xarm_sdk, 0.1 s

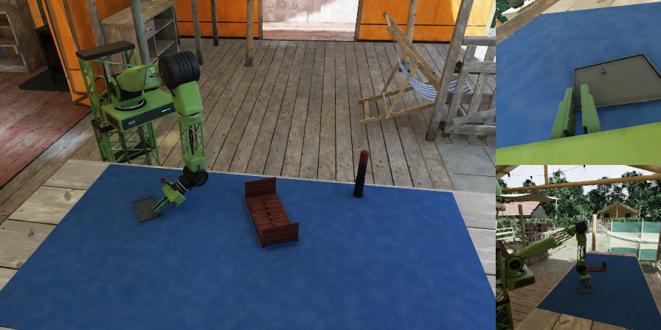R 677 -261 24, -17 -85 -50, -98 22 -3, 11. Base. Camera 1900 -779 1097, -63 54 -56, 67 74 -3
arm.set_servo_cartesian([677.3, -261.4, 24.3, -176.2, -60.0, -105.9])
arm.set_gripper_position(91)
base.move(0.0, 0.0, 0.0)

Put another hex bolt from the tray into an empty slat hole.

arm.set_servo_cartesian([673.5, -267.6, 19.2, -170.9, -59.8, -109.6])
arm.set_gripper_position(99)
base.move(0.1, 0.1, 0.0)
